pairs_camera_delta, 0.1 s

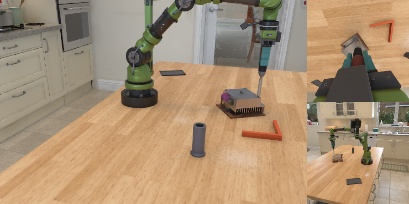R 427 -158 1120, 0 93 37, -23 36 -91, 35. Camera 485, 0 -93 -36

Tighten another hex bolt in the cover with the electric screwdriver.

position x=-1 y=+5 z=+2 rotation rx=+0.0 ry=-0.2 rz=+0.4 grip=-35
